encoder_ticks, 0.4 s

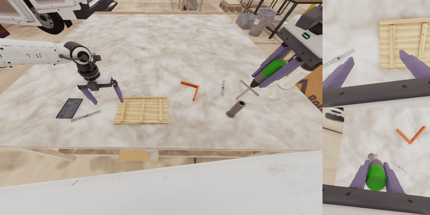R joints 86 77 -61 111 -86 107 -58, 406 -398 293, 14 0 -99, 99 3 14, 38. L joints 105 35 -126 84 -73 65 -138, 524 234 102, 0 0 -100, -1 -100 0, 128. Torso joints 358. Base. Camera 141 -9 556, 56 -6 -82, -11 -99 0
3026,2929,1355,3312,1069,3265,1389,38,3246,2444,617,3009,1212,2792,477,128,358,0,0,2048

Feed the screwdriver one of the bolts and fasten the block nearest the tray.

3024,2876,1352,3296,1052,3265,1387,28,3255,2492,602,3044,1195,2785,494,128,362,0,0,2110
